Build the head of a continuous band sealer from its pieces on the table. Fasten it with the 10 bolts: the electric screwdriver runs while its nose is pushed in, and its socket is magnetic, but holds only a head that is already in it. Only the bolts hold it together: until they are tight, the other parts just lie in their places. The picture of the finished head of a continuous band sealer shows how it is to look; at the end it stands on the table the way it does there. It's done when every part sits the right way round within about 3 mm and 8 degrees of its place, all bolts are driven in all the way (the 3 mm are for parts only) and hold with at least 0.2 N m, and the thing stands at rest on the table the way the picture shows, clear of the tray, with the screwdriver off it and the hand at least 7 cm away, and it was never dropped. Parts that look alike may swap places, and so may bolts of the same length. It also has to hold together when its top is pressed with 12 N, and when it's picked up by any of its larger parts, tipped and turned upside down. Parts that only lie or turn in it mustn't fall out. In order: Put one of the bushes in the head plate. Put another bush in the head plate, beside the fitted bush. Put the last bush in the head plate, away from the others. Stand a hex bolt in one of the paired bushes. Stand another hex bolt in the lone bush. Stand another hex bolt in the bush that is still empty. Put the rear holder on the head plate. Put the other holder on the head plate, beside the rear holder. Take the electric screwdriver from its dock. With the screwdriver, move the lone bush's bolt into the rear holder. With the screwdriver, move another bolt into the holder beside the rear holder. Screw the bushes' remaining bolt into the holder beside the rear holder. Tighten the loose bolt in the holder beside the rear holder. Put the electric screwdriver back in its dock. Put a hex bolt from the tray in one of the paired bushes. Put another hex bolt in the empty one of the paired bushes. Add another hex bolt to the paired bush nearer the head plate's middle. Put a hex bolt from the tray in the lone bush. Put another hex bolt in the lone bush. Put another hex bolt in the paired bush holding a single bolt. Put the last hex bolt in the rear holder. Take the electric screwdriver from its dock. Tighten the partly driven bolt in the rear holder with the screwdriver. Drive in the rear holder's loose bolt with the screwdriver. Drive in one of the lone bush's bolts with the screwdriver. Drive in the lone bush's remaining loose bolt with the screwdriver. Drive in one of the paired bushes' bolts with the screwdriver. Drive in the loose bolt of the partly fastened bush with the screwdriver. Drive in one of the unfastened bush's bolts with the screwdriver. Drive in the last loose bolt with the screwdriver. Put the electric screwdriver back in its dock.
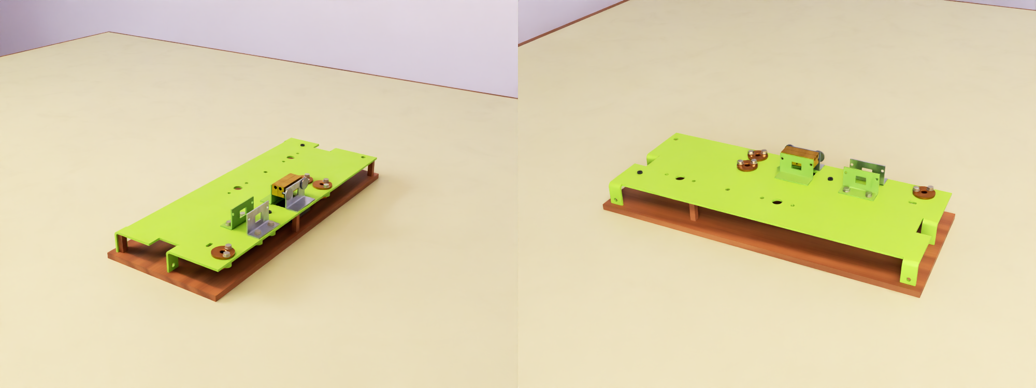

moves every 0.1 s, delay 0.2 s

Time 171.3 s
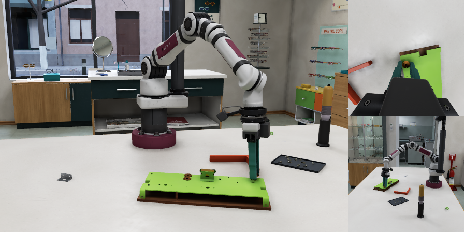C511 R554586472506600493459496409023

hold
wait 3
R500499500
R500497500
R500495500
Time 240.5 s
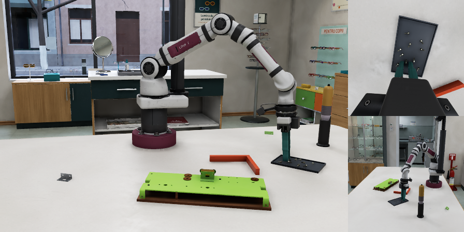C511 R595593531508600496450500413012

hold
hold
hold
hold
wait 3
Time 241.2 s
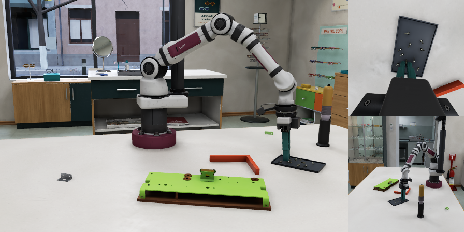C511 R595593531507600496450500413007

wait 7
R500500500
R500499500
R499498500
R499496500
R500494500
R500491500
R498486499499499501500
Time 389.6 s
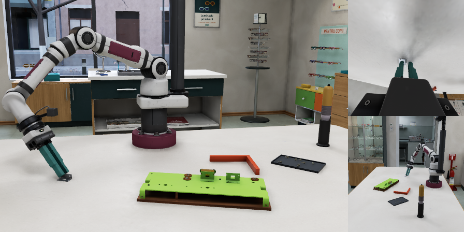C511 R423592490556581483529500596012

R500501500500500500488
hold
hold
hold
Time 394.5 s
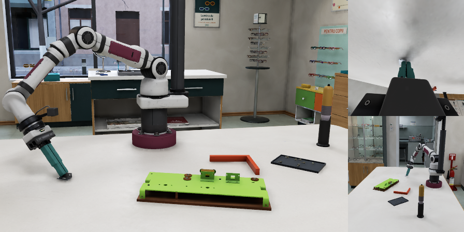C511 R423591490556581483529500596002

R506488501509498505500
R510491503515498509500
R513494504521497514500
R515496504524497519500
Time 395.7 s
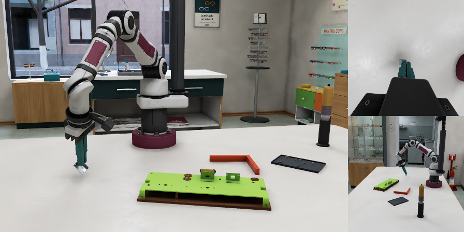C511 R437583492478588543541468586002

R513492497498490531500
R513492496495488529500
R512498495494488524500
R510507496495491517500
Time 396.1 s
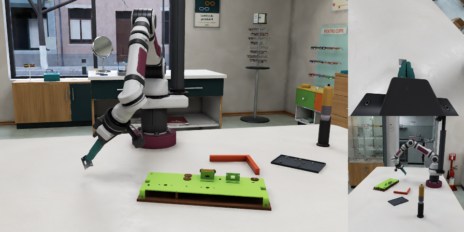C511 R442579491436569534537489592002

R506514498497494510500
R503515499498497504500
R501514500
R500512500
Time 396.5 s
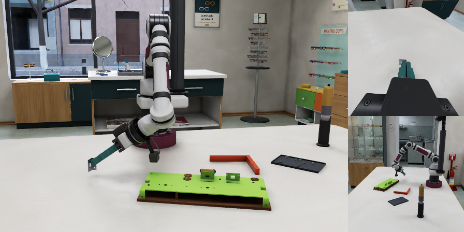C511 R445583490422558524529500596002

R499509500
R499507499
R499505499
R500503500
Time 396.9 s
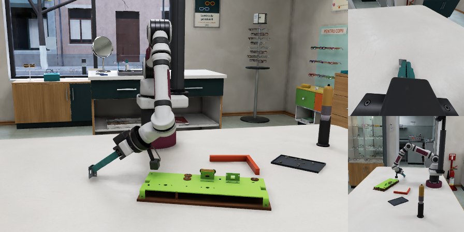C511 R445588490422559524529500596002

R500502501
R500502500
hold
hold
hold
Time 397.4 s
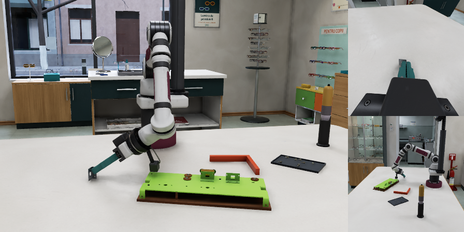C511 R445588490422558524529500596002

hold
hold
hold
R500502501500500500514
R500502501500500500511
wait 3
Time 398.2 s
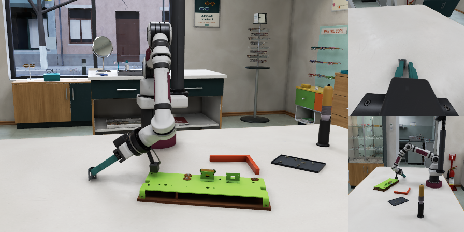C511 R445589490422558524529500596013

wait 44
R500500500500500500522
R500499500
R501498500
R502497499
R502496499
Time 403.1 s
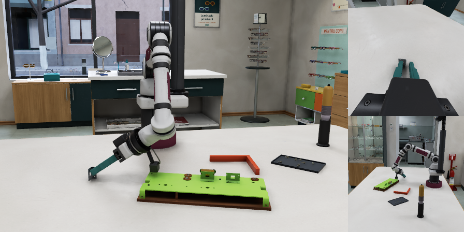C511 R445589490422558524529500596025

R503494499499501500500
R504491499499502499500
R504488498497506499500
R503487497494512498500
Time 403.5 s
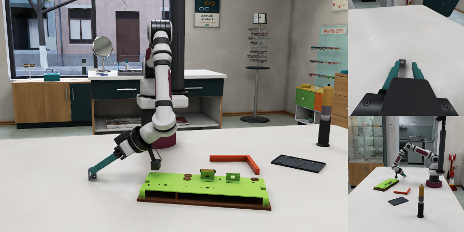C511 R446586489423559524530501595035

R501489498490519497500
R498493499487525496500
R496495499486529495500
R496494499487531495500
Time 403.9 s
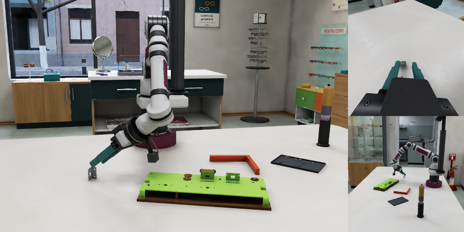C511 R447582489433566534553511584035

R495494499487531494500
R495494498488530494500
R495494497489530494500
R495494497490531493500
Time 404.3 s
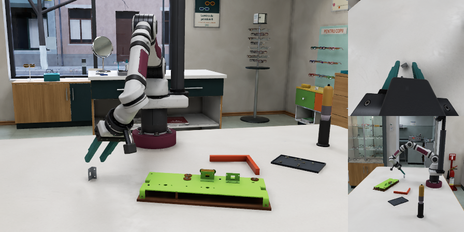C511 R445579488457578545585518550035

R495494497490531492500
R496493496491531492500
R496494495492530492500
R496497495493529491500
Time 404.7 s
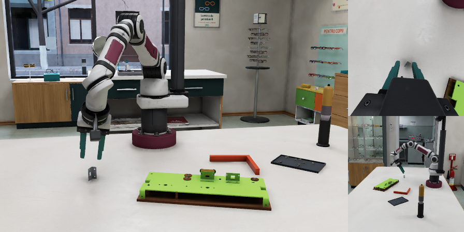C511 R443576487487588546599512505035

R497505496495523492500
R499514497497513495500
R500518499499506498500
R500515500
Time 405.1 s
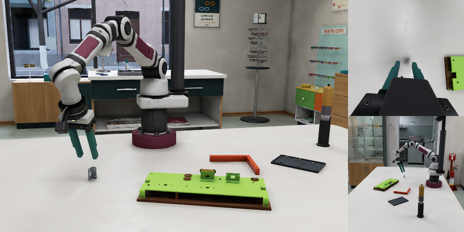C511 R442578485511591540596501472035

R500511501
R500508501
R500505500
hold
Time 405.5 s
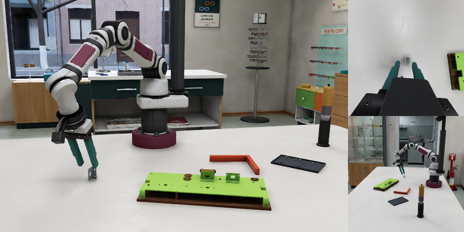C511 R442583485512591540596500471035

hold
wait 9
R500501500500500500478
R500504501
R500508503499499500500
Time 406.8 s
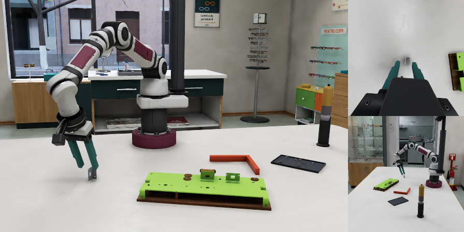C511 R442584485512591540596500471035

R500510503
R501511503
R501509502
R501507501
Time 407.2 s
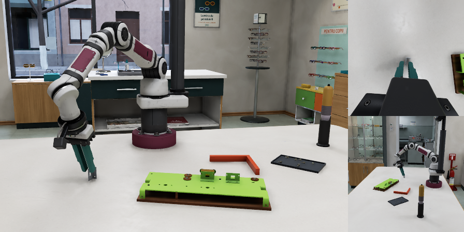C511 R442588486512591539596500472013

R500505501500500501500
R500504501
R500503501
R500502500
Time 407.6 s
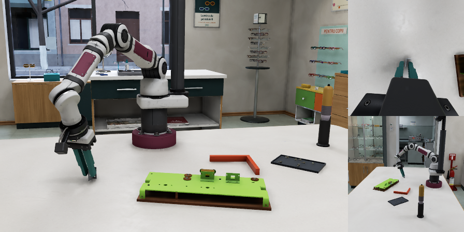C511 R442590486511591539596501472013

R500502500
hold
hold
R500500499500500500488
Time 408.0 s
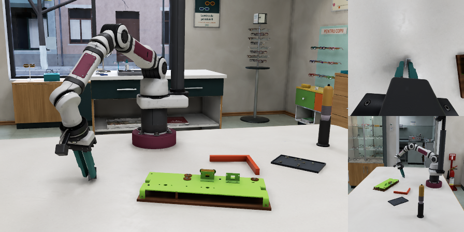C511 R442591487511591539596501472013

hold
hold
hold
hold
hold
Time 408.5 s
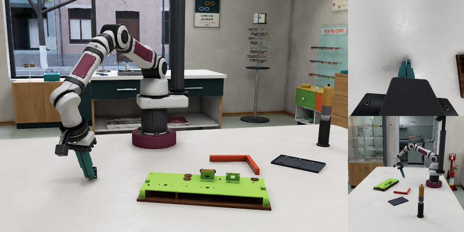C511 R442591486511591539596501472000

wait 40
R500499500
R500497500
R500496500
R500496500500499499500
R501495500
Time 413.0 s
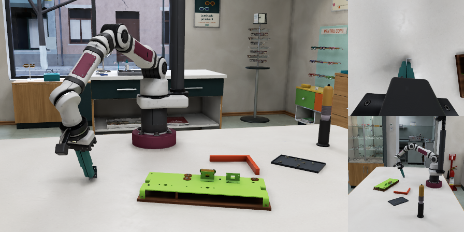C511 R442590486511591539596501472000

R502492499500499499500
R505488499499498497500
R511486498496495493500
R523486495493490485500
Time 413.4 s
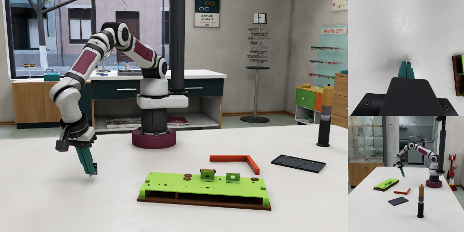C511 R443587486512591539596498474000

R535488491490485479500
R542489489487482476500
R544490488485482475500
R545490489483482475500
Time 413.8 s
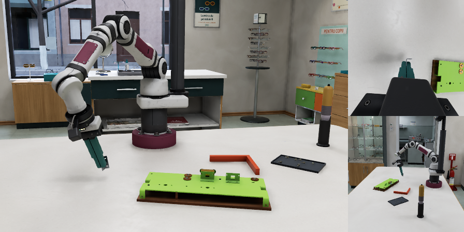C511 R456582483529591530596471495000

R546489489482483476500
R547489489481483477500
R549489490480484477500
R549490490479484478500
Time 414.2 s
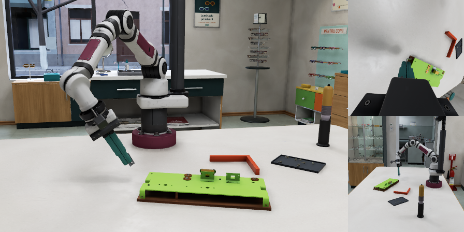C511 R475577479552583519578445528000

R550490490477485479500
R552492491476486480500
R554492493475487480500
R555493494474488482500
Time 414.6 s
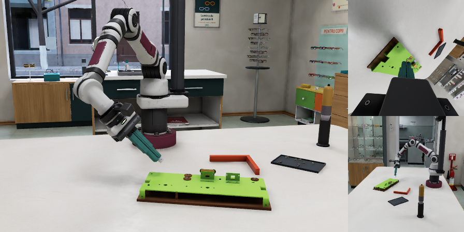C511 R493574475569572509555440558000

R554495494473490484500
R552495495472491486500
R551496497472491488500
R551497499472492491500
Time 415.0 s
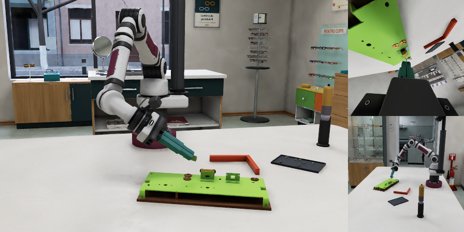C511 R518571472585553497527460588000

R549501500473493493500
R538507501479495495500
R526514501485497497500
R515516501492499499500
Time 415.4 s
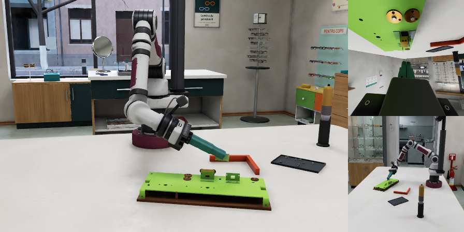C511 R536571472590543490516490598000

R506516501
R502514501499500500500
R500511501
R500508501
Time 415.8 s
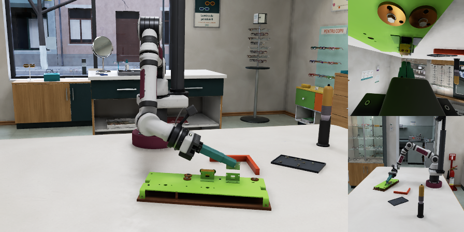C511 R541578472591540487514500599000

R500506501
R501504501
R501503501
R500503501
